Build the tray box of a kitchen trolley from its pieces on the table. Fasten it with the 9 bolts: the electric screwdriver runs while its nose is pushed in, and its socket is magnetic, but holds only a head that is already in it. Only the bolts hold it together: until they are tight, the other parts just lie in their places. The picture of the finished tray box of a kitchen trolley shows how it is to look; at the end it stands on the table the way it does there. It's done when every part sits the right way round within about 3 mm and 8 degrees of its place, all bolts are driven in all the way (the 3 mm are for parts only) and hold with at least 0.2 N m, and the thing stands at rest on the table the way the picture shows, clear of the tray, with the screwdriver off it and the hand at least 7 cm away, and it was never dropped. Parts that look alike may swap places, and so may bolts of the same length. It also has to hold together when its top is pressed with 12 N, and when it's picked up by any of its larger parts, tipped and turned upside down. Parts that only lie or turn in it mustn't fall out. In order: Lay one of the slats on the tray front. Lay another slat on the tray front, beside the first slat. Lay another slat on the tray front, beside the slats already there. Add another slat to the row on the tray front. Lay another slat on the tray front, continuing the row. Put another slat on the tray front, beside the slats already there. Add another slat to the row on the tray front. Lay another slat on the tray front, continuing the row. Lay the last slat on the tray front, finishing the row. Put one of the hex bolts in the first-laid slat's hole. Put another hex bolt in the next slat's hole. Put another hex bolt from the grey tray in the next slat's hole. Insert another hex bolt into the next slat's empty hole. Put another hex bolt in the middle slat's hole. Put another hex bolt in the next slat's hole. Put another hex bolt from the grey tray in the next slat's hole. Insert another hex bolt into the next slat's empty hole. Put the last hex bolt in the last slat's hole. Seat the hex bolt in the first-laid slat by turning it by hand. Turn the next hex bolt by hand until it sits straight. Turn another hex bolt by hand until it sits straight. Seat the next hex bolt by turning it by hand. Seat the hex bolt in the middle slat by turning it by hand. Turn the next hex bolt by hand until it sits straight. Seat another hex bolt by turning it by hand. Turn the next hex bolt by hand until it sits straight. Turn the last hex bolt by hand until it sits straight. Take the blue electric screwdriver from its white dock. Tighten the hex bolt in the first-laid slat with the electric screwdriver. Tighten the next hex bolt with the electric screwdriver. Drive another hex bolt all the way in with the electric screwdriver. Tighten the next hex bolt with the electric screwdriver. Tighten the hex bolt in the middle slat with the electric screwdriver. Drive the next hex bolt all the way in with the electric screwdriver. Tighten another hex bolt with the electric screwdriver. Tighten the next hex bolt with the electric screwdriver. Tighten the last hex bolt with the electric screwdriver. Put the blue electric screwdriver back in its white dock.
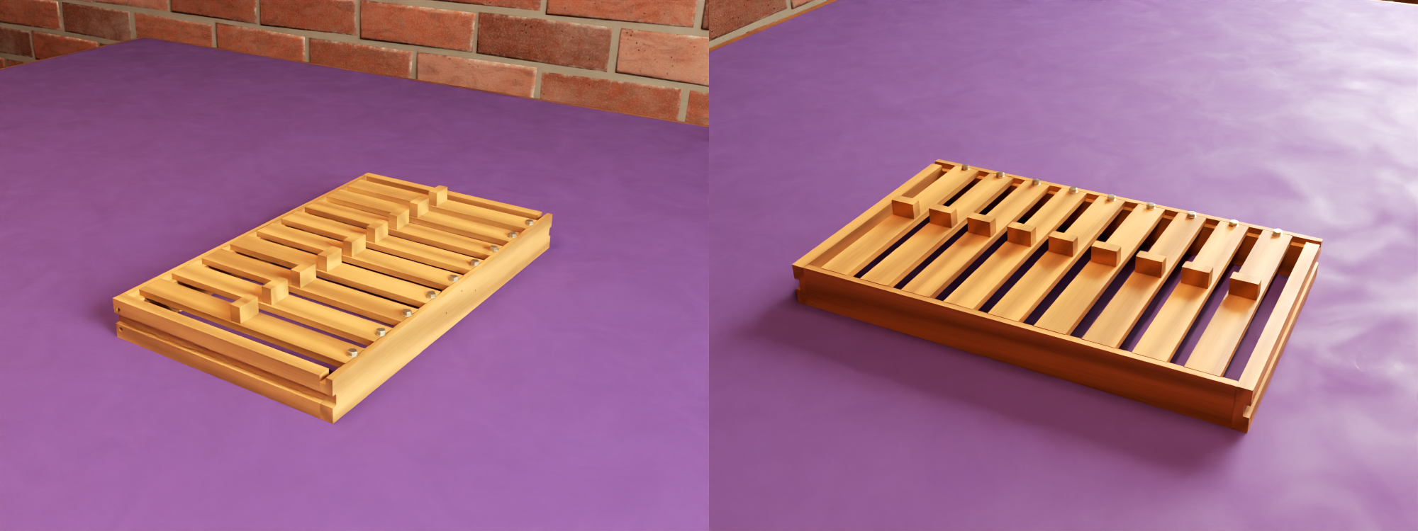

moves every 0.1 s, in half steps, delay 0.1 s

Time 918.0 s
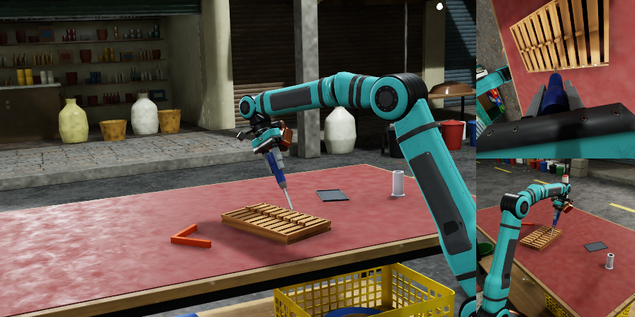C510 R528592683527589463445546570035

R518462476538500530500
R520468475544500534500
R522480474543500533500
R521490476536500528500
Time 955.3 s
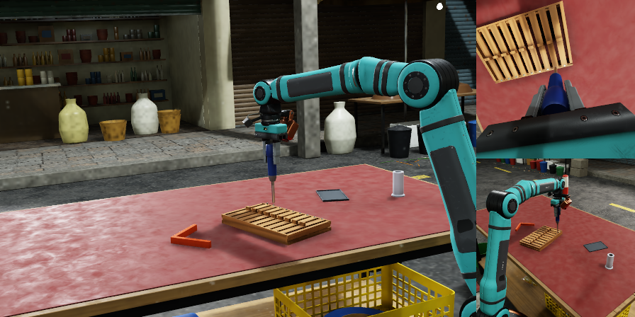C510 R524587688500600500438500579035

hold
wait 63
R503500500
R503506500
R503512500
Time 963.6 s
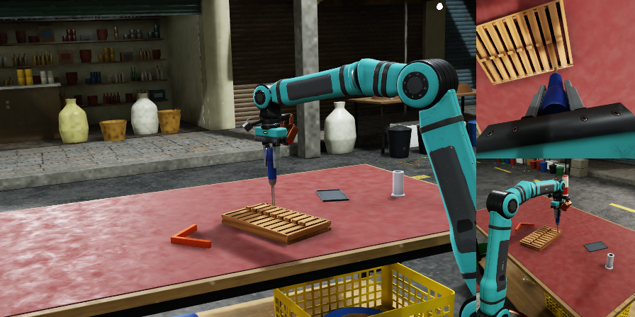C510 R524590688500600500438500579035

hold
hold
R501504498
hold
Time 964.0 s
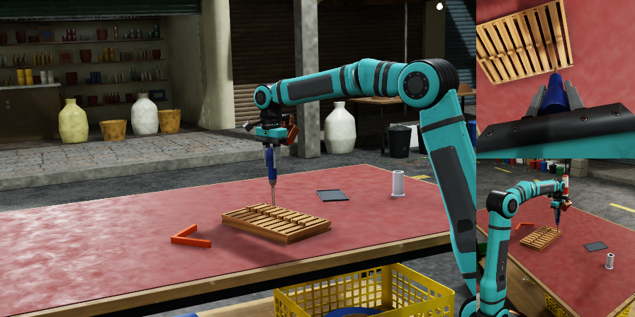C510 R524590688499600500438499579035

hold
R503506500
hold
hold
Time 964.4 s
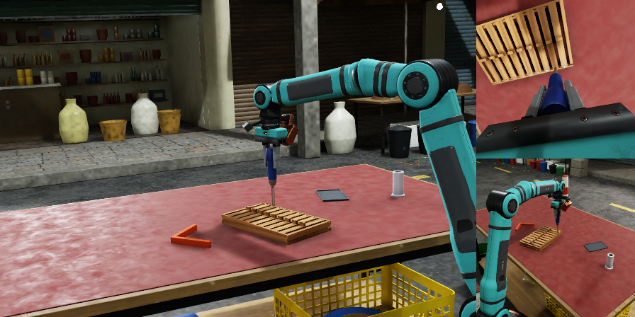C510 R524590688500600500438500579035

hold
hold
hold
hold
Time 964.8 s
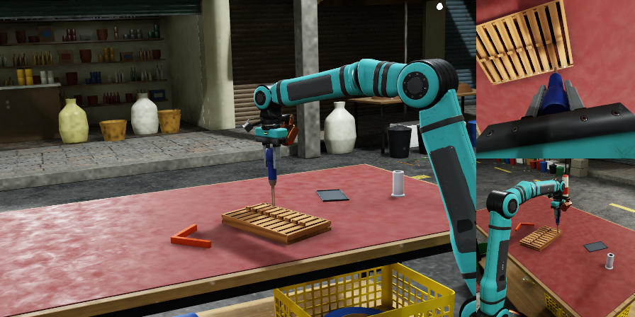C510 R524590688499600500438500579035

R501506498
hold
hold
hold
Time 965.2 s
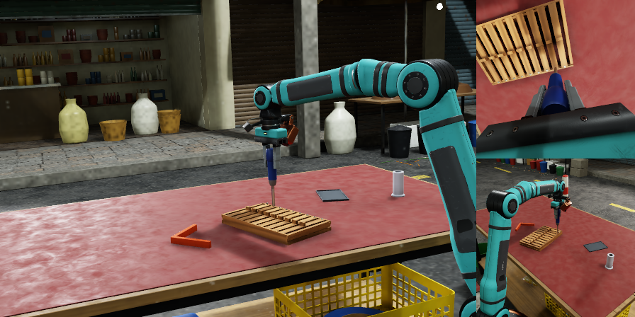C510 R524590688499600500438500579035

hold
hold
hold
hold
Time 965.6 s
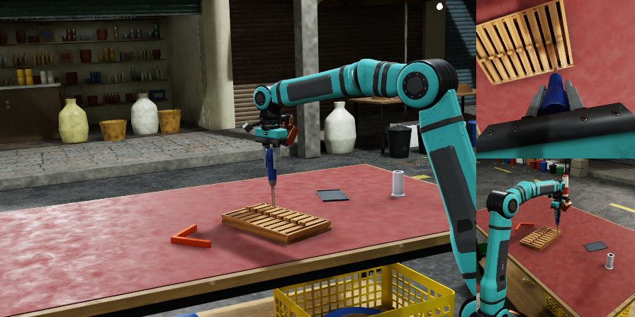C510 R524590688500600500438500579035

R504506498
hold
R503504500
hold
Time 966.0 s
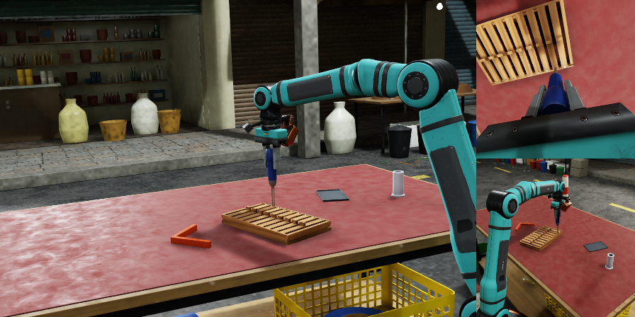C510 R524591688499600500438500579035

hold
R501506498
hold
hold
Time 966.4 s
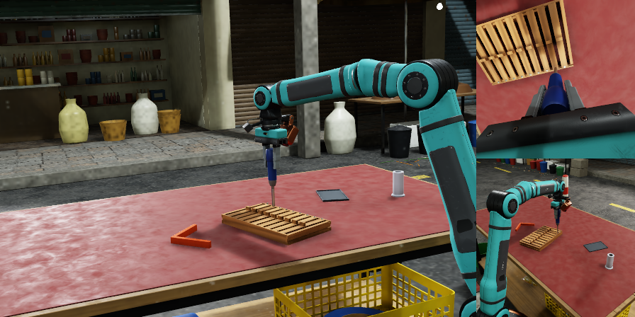C510 R524591688500600500438500579035

hold
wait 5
R504504498
R505500497502500501500
R509494492503500502500
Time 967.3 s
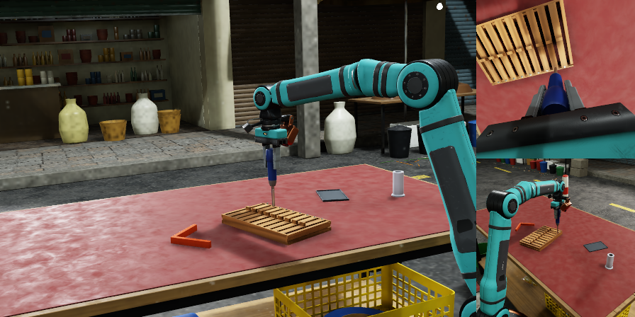C510 R524591688500600500438500579035

R513494487508500506500
R516498482511500509500
R519500479513500510500
R520500478513500510500
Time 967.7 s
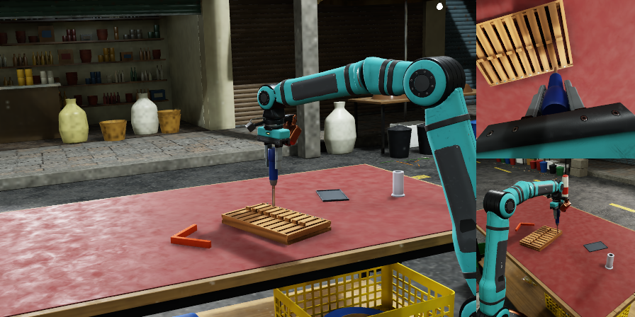C510 R525590687495600505439493579035

R518500476513500510500
R517502478511500509500
R517502478512500507500
R517504478513500510500
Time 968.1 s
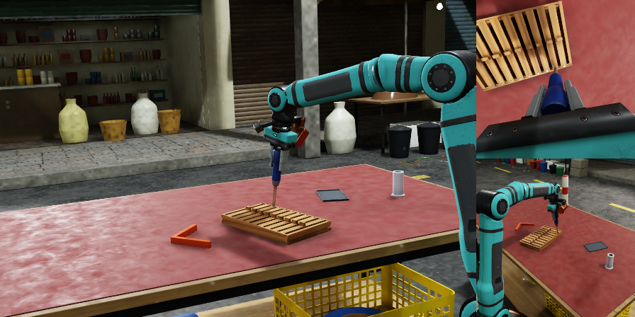C510 R527590684488598514440481578035

R519506479513500510500
R519504479513500510500
R516506479511500509500
R516506479511500509500
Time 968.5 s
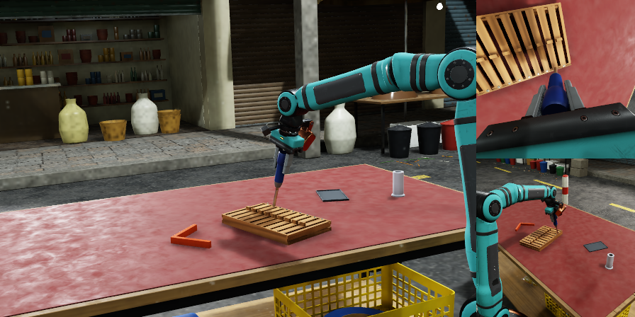C510 R530591680479595525442468575035

R516506479513498510500
R516508479511498509500
R513506483509500507500
R511504486506500505500
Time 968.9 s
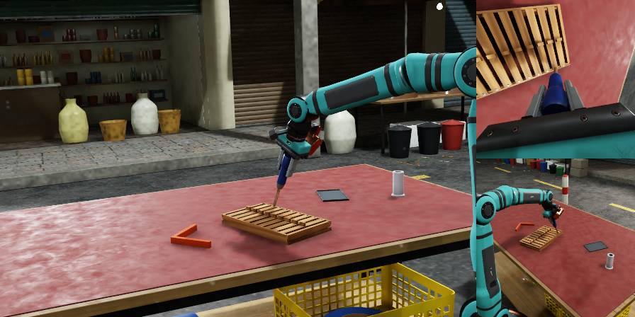C510 R533593677473590534445456571035

R506500492505500504500
R502494497
R499486502498500499500
R495480506495500496500
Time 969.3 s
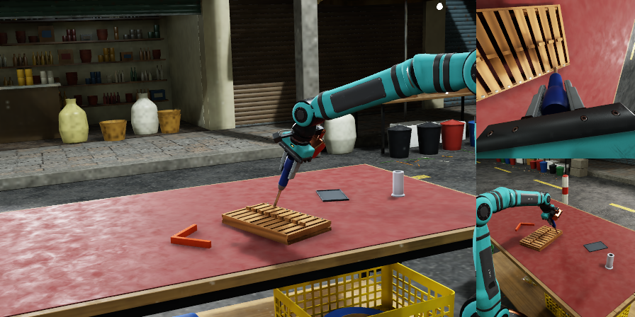C510 R534593675470588537446452569035

R486472522486500489500
R471466541475500480500
R453466560464500474500
R442470574458500470500
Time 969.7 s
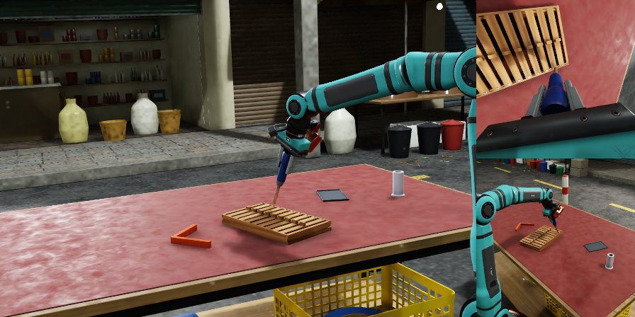C510 R532589678476592530443461573035

R441482573459500468500
R447494568462500471500
R463500547473500479500
hold
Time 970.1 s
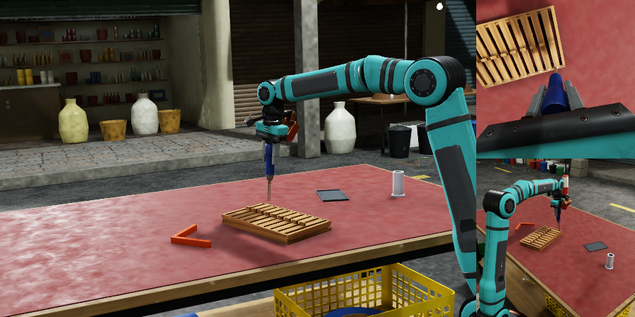C510 R521586691494600506439492579035

R498496506495500496500
hold
hold
R500498500
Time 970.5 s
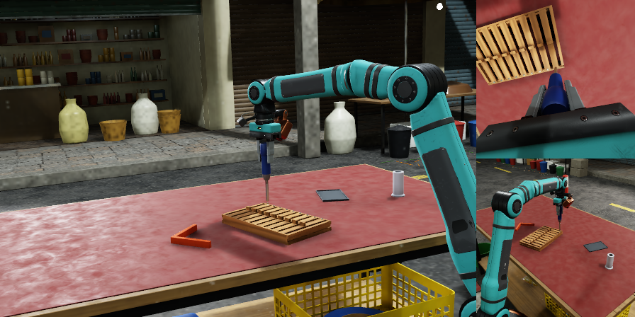C510 R519587694499600499438500579035

hold
hold
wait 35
R503500500
R504506501
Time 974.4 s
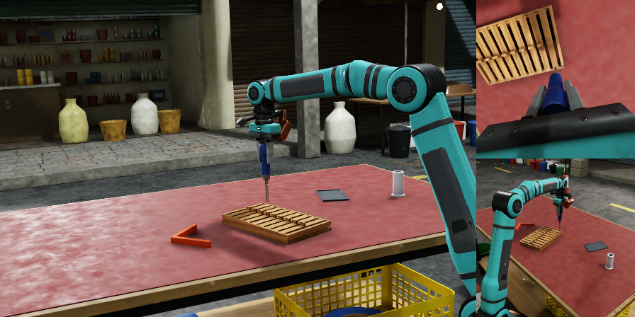C510 R519587694499600499438500579035

R504510501
R504512501
R503512500
R500514500
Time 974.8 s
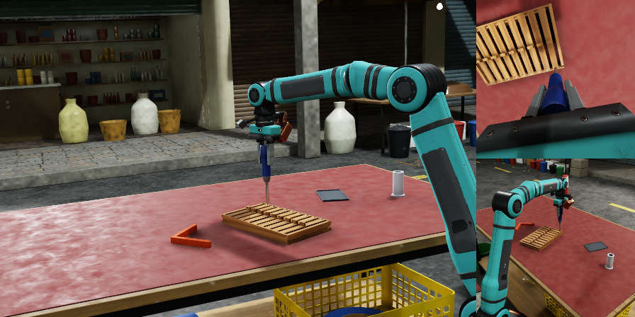C510 R519588695499600499438500579035

R500510500
hold
R503506500
R503504500
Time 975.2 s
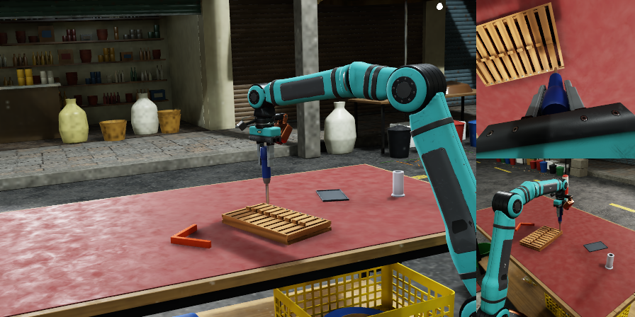C510 R519590695499600499438500579035

hold
hold
R501506498
hold
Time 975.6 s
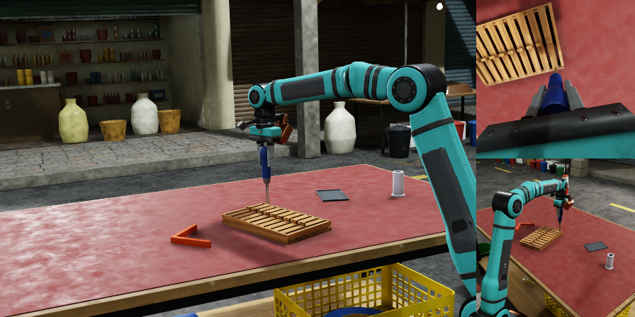C510 R519590695499600499438500579035

hold
hold
hold
hold
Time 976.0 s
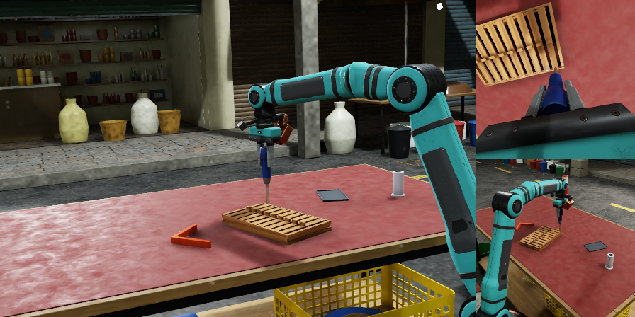C510 R519590695499600499438500579035

hold
hold
hold
hold
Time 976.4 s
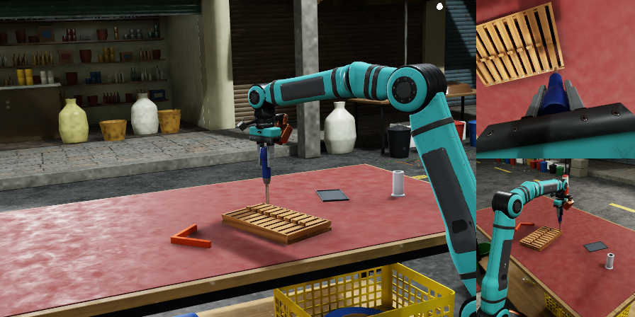C510 R519590695499600499438500579035

hold
R501506498
hold
hold
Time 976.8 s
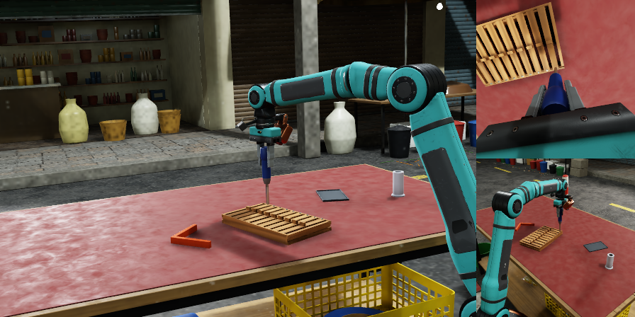C510 R519590695499600499438500579035

hold
hold
hold
hold
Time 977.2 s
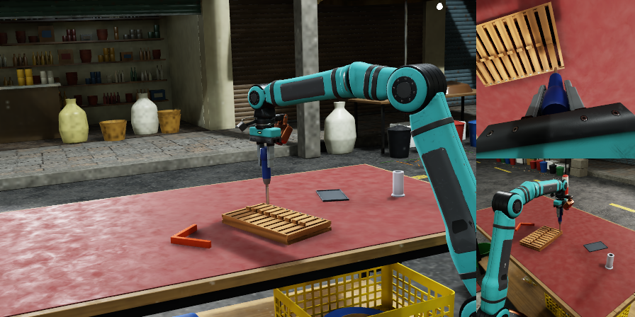C510 R519590695499600500438500579035

hold
R502506501
hold
hold
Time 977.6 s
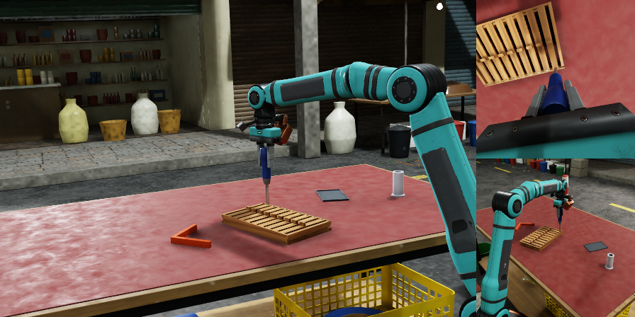C510 R519590695499600499438500579035

R501504498
hold
hold
hold
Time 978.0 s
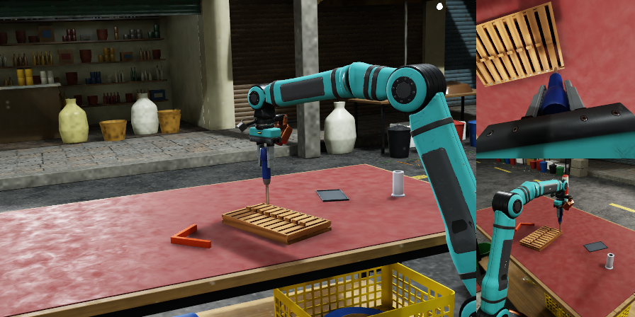C510 R519591695499600499438500579035

hold
R503506500
hold
hold
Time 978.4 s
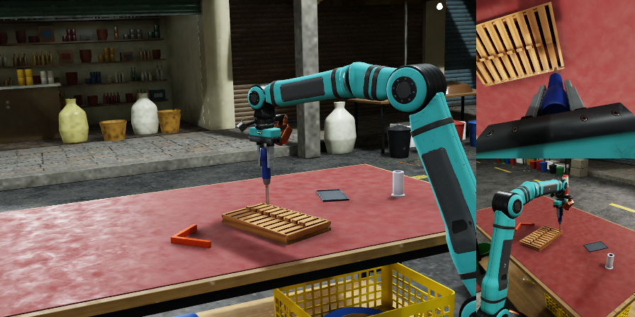C510 R519591695499600499438500579035

hold
R501504498
hold
hold
hold
